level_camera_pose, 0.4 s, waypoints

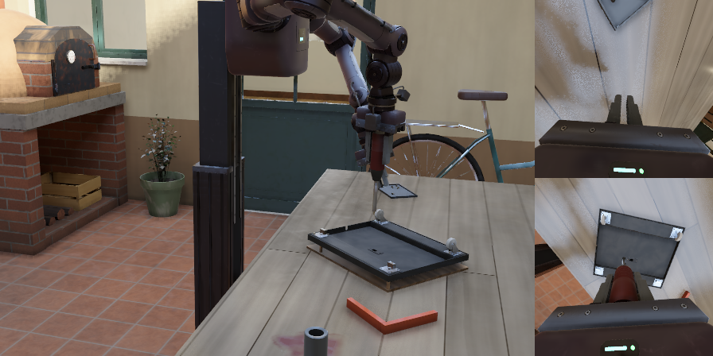R 275 350 1509, 0 100 6, 75 4 -67, 35. L 372 529 1922, 28 90 -35, 83 -41 -39, 9. Base. Camera 1367, 0 26 97, 100 -1 0
R569587627500600506575504433035 L593632730528590465583459461009 B500500500

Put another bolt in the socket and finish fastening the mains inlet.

R566601622500600501567501426000 L598633739522594475596484525010
